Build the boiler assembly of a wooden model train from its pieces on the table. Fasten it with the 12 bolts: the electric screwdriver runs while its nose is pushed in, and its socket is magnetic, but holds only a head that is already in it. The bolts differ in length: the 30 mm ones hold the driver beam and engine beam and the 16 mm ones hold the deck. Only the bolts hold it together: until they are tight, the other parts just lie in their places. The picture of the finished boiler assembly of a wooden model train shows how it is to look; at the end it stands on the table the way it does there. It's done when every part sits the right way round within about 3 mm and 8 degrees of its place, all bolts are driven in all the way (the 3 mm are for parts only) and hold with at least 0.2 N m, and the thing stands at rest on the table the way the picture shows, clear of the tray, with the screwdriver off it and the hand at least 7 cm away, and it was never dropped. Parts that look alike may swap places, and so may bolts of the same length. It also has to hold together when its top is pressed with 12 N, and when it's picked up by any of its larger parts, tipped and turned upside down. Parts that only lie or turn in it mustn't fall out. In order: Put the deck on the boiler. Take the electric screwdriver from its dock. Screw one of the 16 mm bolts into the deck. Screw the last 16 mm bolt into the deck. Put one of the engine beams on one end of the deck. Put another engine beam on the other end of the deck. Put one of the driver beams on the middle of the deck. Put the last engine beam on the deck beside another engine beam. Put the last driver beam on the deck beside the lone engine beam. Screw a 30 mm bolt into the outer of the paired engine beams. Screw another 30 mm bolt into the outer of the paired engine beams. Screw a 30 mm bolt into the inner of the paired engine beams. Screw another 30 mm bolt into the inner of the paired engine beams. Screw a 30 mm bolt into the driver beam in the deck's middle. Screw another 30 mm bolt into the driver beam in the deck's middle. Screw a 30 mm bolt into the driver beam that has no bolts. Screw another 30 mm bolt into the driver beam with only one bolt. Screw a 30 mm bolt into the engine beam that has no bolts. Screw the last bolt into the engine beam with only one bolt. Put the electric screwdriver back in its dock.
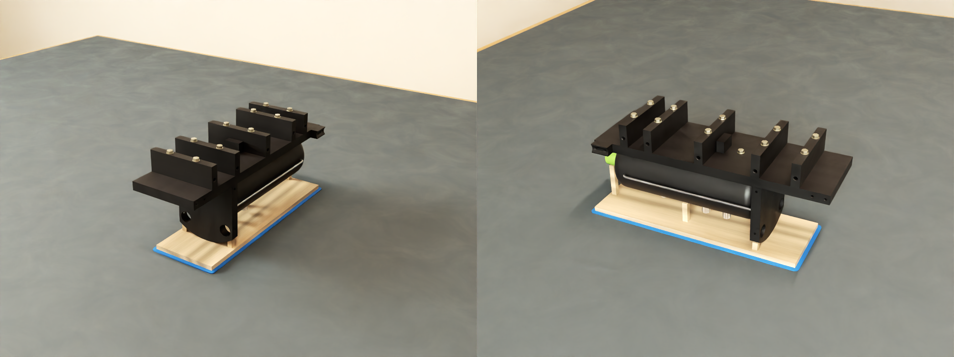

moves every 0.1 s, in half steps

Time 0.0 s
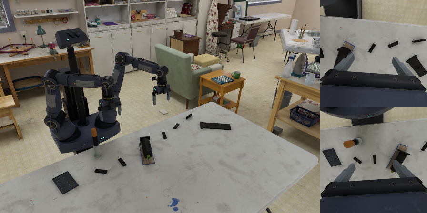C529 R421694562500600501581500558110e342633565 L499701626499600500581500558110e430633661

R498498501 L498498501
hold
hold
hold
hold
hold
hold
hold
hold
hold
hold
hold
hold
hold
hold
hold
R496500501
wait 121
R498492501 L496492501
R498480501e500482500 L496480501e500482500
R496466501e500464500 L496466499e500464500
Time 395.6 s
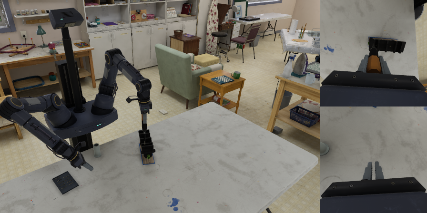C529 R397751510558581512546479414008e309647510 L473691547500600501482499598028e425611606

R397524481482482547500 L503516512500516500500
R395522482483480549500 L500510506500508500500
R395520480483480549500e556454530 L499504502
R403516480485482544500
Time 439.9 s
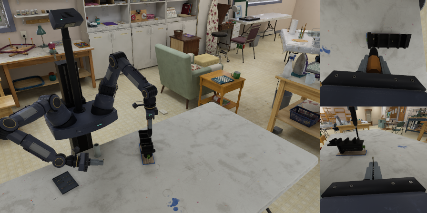C529 R415738509595525519521495402002e299678504 L481702550500600501490499599028e431616603

R595478535513504473500 L501506502
R593484534508502485500
R592492530 L500506500
R589498529501500498500
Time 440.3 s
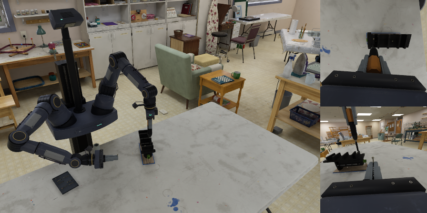C529 R438734516598506519519500402002e311695503 L481702550500600501490499599028e431616603

R576502524
R562506522
R544508515
R526506509 L501506502
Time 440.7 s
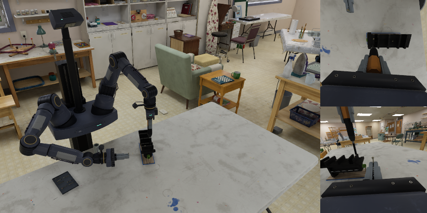C529 R452735520598506519519500402002e323701503 L481702550500600501490499599028e431616603

R512502505
R505500503 L498506501
R501498504
hold
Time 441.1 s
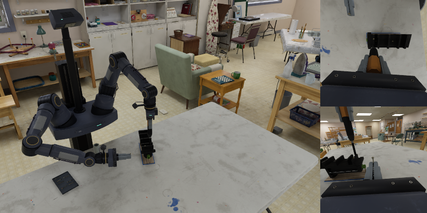C529 R454735521598506519519500402002e324702504 L481703550500600501490499599028e431616603

L500506500
hold
hold
L501506502
